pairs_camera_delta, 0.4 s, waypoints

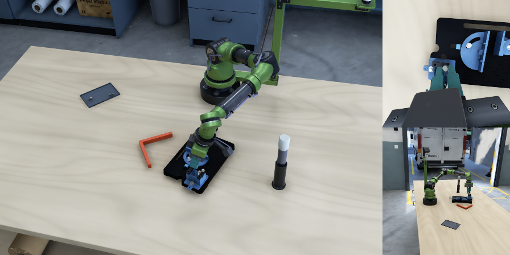R 13 119 1582, -21 64 74, 29 -68 67, 11. Camera 1287, -5 -71 -70

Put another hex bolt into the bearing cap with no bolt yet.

position x=+0 y=+1 z=+1 rotation rx=+0.6 ry=-0.2 rz=+0.1 grip=-11
